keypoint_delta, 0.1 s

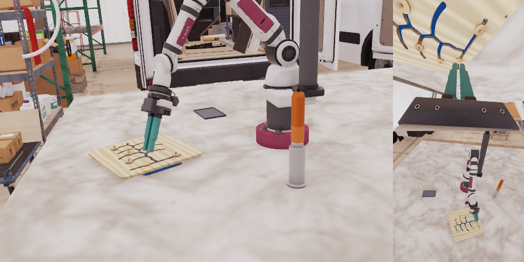R -159 373 1025, -25 90 -36, 81 -1 -58, 6. Camera 443, -2 31 95, 100 6 0

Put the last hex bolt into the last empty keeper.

R497511494502496490495496496
